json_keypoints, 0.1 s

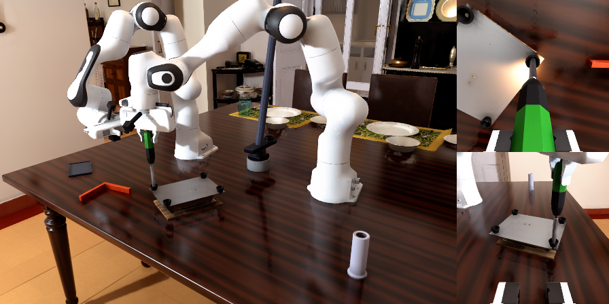R 416 -356 207, 3 99 -10, 100 -3 0, 20. L 481 -120 241, 3 2 -100, 22 -97 -1, 28. Camera 1250 854 632, -73 -59 -35, -63 78 -2
{"right": {"points": [412.2, -475.5, 219.7, 396.5, -355.6, 207.2, 436.1, -356.9, 207.1]}, "left": {"points": [477.6, -121.7, 361.0, 486.0, -143.1, 240.8, 475.2, -96.2, 241.4]}}

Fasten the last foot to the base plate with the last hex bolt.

{"left": {"points": [476.4, -120.5, 373.5, 481.9, -128.7, 253.5, 477.4, -109.2, 253.7]}}
